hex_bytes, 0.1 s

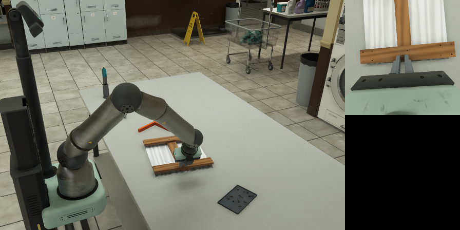R 52 875 1237, -15 87 46, 96 3 26, 11. Base. Camera 919, 0 45 89, 100 0 0

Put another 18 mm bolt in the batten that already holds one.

7EC84875780A7277AEDCE800800800
